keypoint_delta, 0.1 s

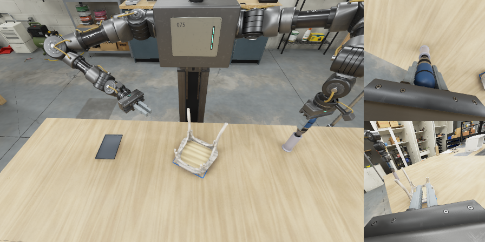R -159 494 508, 78 15 -60, -61 0 -79, 12. L 514 540 460, 0 100 0, -97 0 -24, 35. Base. Camera 713, -1 74 67, 100 2 0

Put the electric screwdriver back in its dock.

R500500500 L500505500534500509466500492 B500500500
